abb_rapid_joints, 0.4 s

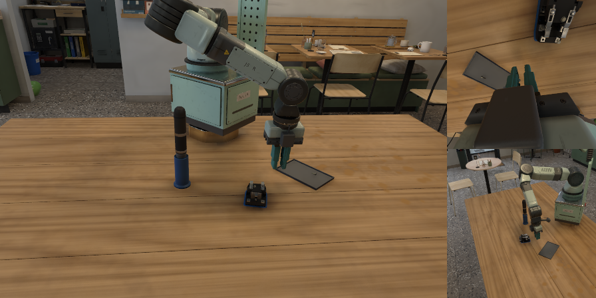R joints -23 78 64 111 -83 63 83, 152 371 68, -4 -6 -100, 71 -70 1, 15. Camera 868 742 508, -70 -55 -45, -63 77 3
MoveAbsJ [-23.1,77.9,64.4,111.0,-82.9,63.1,83.2], vmax, fine, tool0;
g_MoveTo 14.9;

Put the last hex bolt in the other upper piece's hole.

MoveAbsJ [-39.9,90.4,68.4,79.1,-58.2,86.8,54.2], vmax, fine, tool0;
g_MoveTo 23.9;
